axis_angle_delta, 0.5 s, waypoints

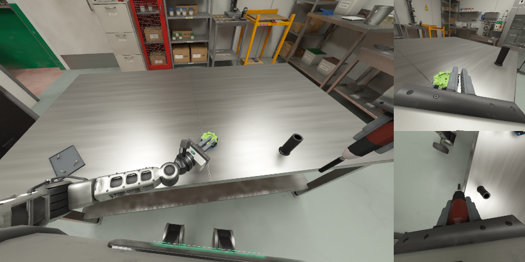R 317 -362 287, 0 0 -100, 81 58 0, 30. L 433 -22 86, 77 -62 -11, -63 -76 -12, 8. Base. Head 5 50. Camera 117 6 521, 64 6 -77, 9 -100 0

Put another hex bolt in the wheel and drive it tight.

right position: 0.0 0.0 0.1; gripper: 2.0
left position: -0.7 -0.8 -1.2; rotation: -0.67 0.74 -0.02 7.2; gripper: 0.0
